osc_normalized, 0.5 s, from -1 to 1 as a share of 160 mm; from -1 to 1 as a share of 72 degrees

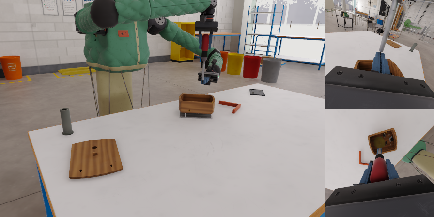R 674 167 361, 0 1 -100, -68 -74 0, 35. L 670 176 176, 50 -86 -9, -87 -50 1, 1. Camera 1578 -705 477, -78 53 -34, 56 83 1

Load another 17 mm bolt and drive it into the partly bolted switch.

[-0.003, 0.000, 0.002, -0.002, 0.001, 0.034, 0.98, -0.001, -0.003, 0.002, 0.000, 0.000, 0.000, 0.71]
